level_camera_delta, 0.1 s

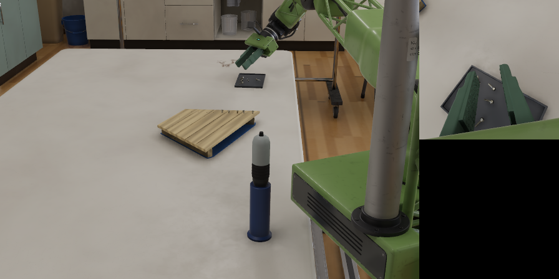R 96 567 1959, -68 57 -47, -56 2 83, 30. Base. Camera 1381, -1 39 92, 100 2 0

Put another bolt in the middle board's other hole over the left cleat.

R502517516497497508500 B500500500
